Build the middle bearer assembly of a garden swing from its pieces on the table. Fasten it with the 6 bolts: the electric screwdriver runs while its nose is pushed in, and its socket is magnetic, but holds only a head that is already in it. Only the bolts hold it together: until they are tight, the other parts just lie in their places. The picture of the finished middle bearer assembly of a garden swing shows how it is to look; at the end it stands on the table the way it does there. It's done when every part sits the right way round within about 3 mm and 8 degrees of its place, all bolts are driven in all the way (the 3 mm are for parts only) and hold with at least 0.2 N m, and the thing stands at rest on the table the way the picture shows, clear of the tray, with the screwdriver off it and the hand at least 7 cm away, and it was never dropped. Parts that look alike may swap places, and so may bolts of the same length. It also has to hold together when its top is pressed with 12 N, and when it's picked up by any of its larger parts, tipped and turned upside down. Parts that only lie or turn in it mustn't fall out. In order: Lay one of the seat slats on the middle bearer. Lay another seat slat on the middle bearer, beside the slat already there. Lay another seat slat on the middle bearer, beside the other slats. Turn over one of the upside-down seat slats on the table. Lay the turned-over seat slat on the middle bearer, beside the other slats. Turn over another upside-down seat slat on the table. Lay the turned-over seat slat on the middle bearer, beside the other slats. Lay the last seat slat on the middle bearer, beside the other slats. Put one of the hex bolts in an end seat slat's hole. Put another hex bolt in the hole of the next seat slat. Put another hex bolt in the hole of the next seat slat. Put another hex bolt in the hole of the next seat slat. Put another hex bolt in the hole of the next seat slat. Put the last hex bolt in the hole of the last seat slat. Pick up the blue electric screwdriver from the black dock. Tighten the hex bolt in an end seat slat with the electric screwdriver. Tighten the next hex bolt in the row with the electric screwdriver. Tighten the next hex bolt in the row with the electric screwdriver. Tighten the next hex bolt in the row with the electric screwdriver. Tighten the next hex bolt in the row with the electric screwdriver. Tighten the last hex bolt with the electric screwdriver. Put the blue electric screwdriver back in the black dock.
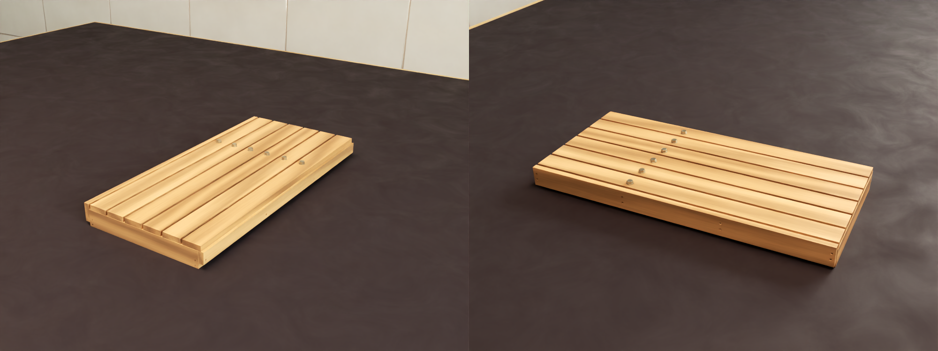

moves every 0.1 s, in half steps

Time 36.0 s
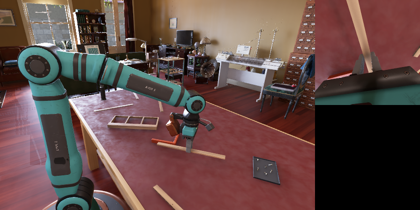C522 R532629428499600497463497407021

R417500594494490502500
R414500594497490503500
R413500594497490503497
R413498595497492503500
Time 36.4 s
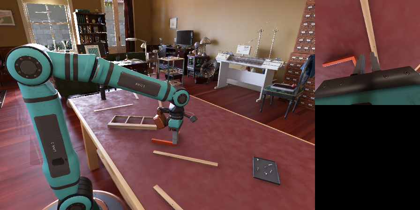C522 R518630445498600493468493405014

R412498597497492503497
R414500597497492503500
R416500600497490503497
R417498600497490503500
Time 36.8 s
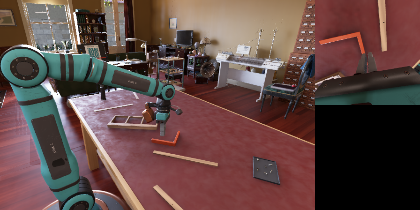C522 R503630462497599490473489404006

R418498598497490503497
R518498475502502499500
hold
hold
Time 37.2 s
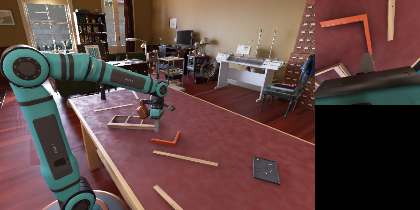C522 R499630467497599489475489404000

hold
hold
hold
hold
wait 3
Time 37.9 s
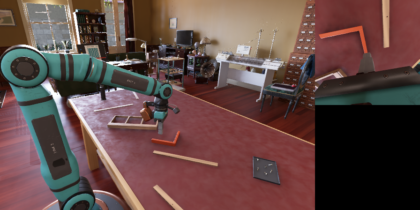C522 R502630463497599490474489404000

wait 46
R499498496
R504500493
R510502485502502499508
R524506475
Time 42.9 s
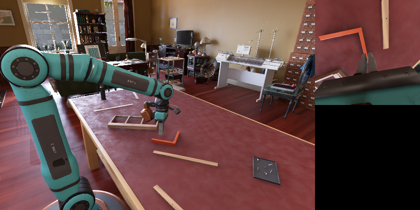C522 R503630462497599490474490404006

R537508461504502499509
R549512447506502498500
R560516433505504496510
R570520424507504496500
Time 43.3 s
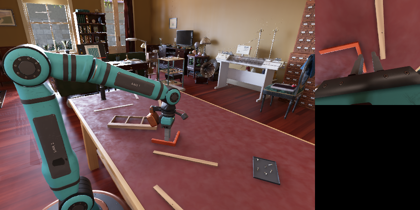C522 R511632454498600493472493404025

R574522420507504496509
R572522420508502498500
R566518423505502496506
R555514435505502496500
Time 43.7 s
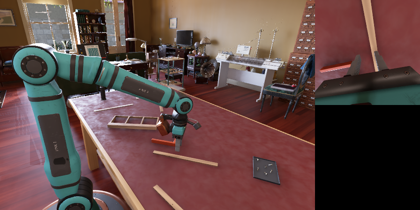C522 R525637439499600498470498405040

R545512448
R533506464501502497500
R522502476501502497500
R511500488
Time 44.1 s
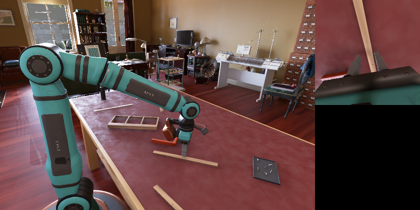C522 R531638433500600500469500405040

hold
hold
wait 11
R497498499
R495502497
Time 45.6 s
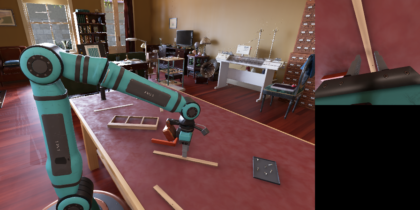C522 R531639433501600500469500405040

R492508496500500500497
R492518496
R492524494500502500497
R492526496
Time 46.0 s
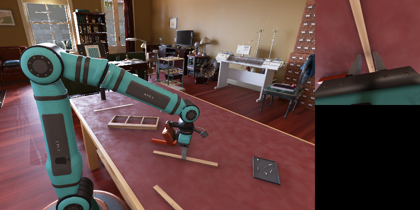C522 R530641432500600500469500405034

R491522497500500500497
R493514498
R496508499502500499497
hold
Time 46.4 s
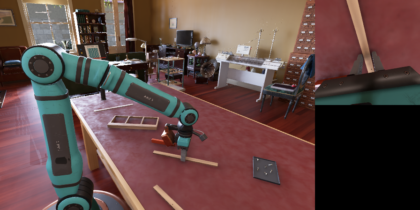C522 R529645432500600500468500405028

hold
R497498499500500500500
R497498499500500500497
hold
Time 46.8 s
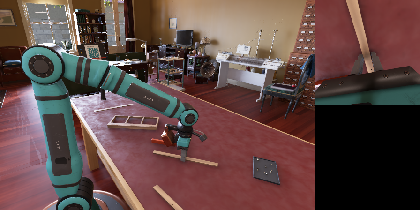C522 R529645432500600500468500405025

R498498501500500500497
hold
R500498500500500500497
R499496498
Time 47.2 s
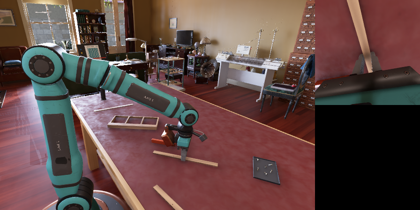C522 R530645432500600500468500405020

R497496499500500500497
R497496499
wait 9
R497494499
R497488499
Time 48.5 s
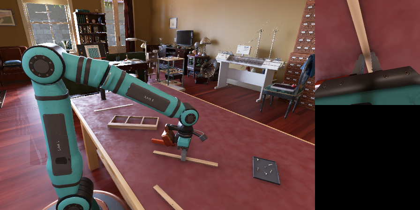C522 R530645432500600500468500405020

R498474501
R496458501
R490444508
R480436517498498501500
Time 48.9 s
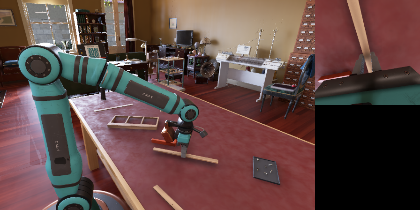C522 R529639432500600500468500405020

R468440532
R455450549496496501500
R442464566496496501500
R430480584494494502500
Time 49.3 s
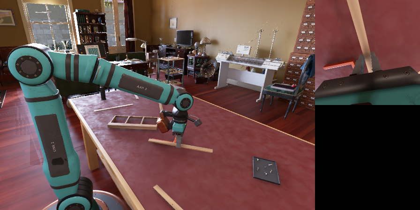C522 R523631440500600498470498405020

R421488594494492502500
R413494598494492502500
R410496597494492502500
R412496595495492504500
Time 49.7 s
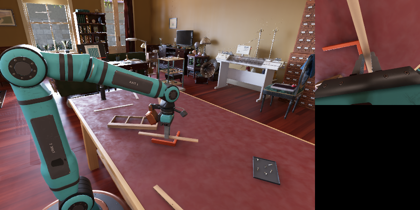C522 R510629455499600494474494404020

R416498597495492503500
R417500597495494503500
R417502598495494503500
R415502596495492503500
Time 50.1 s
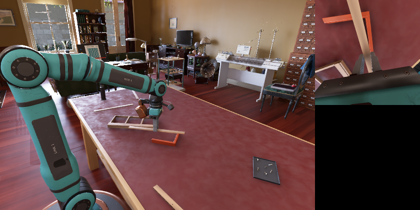C522 R496629471498599490478490403020

R415500595495492503500
R414500594495492503500
R413498595494492503500
R412498596494492503500
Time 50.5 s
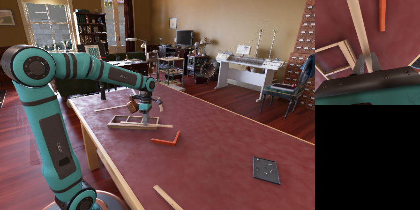C522 R479630490498599485483485403020

R413500596494494503500
R417506590494494503500
R425512580496494503500
R439520565496494503500
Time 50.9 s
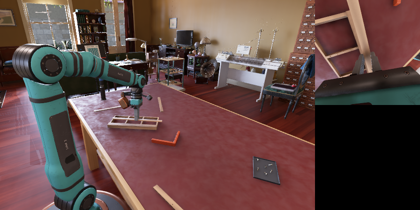C522 R465630506498598481487481403020

R454526550
R472532532
R484534516
R493528505500500500500
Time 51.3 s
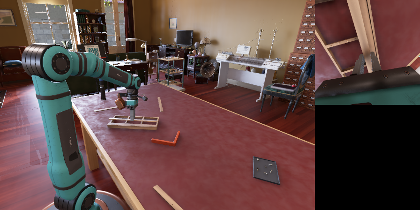C522 R459635513497598480489479403020

R496520500
R498510500
R500504500
hold
